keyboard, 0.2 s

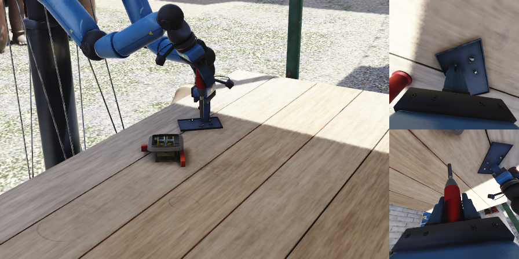R 25 500 1554, 44 87 22, -43 -1 90, 38. L 22 725 1799, 0 100 0, -36 0 -93, 3. Base. Camera 740, -1 39 92, 100 2 0

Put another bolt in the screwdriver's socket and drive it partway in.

R> x10 L> r2 s1 x3
